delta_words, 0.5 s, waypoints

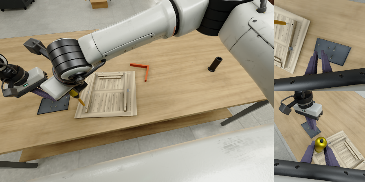R -254 348 255, -50 80 33, 55 0 84, 32. L -403 478 297, 15 98 13, -81 20 -55, 13. Base. Head -12 55. Camera 542, 0 82 57, 100 0 0

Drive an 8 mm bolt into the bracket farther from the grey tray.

R right 0 ccw 1 close 32 L left 30 down 24 away 10 tipnear 6 cw 14 tipleft 9 B500500500
